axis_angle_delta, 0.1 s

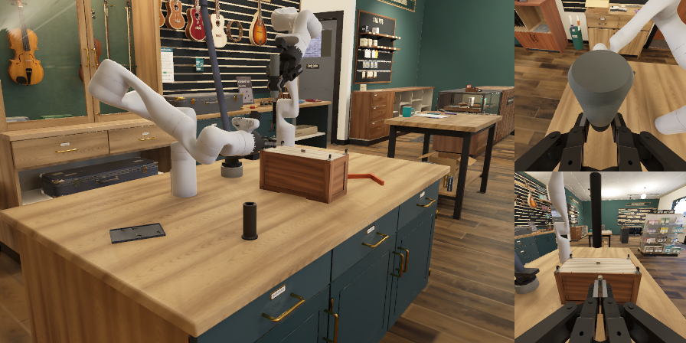R 417 -258 238, -9 99 -10, 100 9 -1, 2. L 409 -219 426, 10 -75 -66, -99 -13 0, 30. Camera 1226 -1304 464, -62 75 -24, 77 64 1

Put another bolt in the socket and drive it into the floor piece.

right position: -0.1 0.4 0.0; rotation: -0.10 -0.63 -0.77 0.7; gripper: 0.2
left position: 0.1 -0.2 -1.7; rotation: -0.95 -0.21 0.23 0.7; gripper: 0.0
